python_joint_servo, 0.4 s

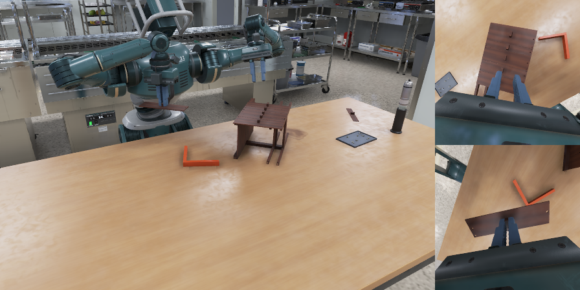R joints 108 35 -77 118 -66 103 -47, 333 -99 222, 0 1 -100, 71 70 1, 7. L joints 125 73 -87 124 -76 92 8, 387 268 274, 42 -14 -89, -68 -70 -21, 26. Torso joints 254. Base. Camera 1418 -459 621, -79 42 -45, 47 88 0
right.servo_j([1.880, 0.606, -1.338, 2.058, -1.149, 1.791, -0.819])
right.gripper.move(0.007)
left.servo_j([2.173, 1.270, -1.510, 2.169, -1.322, 1.607, 0.133])
left.gripper.move(0.026)
torso.move(0.254)
base.move(0.000, 0.000, 0.000)

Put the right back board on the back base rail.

right.servo_j([1.880, 0.604, -1.338, 2.056, -1.150, 1.791, -0.819])
right.gripper.move(0.000)
left.servo_j([2.172, 1.272, -1.511, 2.169, -1.323, 1.606, 0.132])
base.move(0.001, 0.063, 0.000)
